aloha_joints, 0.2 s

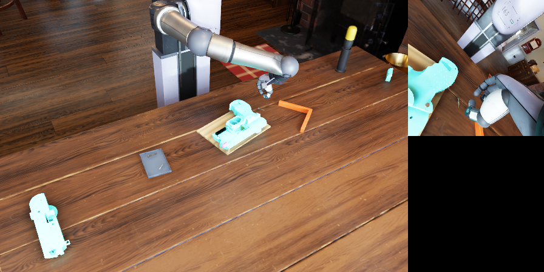R joints 97 6 69 69 138 90 62, 419 70 82, 0 0 -100, -99 11 0, 4, tips 15 28 90, 15 51 91, 6 36 62, -8 34 55. Torso joints 697. Base. Camera 1275 -695 884, -64 38 -67, 50 86 1
[1.686, 0.096, 1.209, 1.200, 2.400, 1.578, 1.079, 0.04, 0.015, 0.028, 0.090, 0.015, 0.051, 0.091, 0.006, 0.036, 0.062, -0.008, 0.034, 0.055, 0.697, 0.000, 0.000, 0.000]

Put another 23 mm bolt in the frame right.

[1.688, 0.049, 1.206, 1.180, 2.355, 1.661, 0.943, 0.04, 0.015, 0.028, 0.090, 0.015, 0.050, 0.092, 0.006, 0.036, 0.063, -0.008, 0.033, 0.055, 0.697, 0.000, 0.000, 0.000]
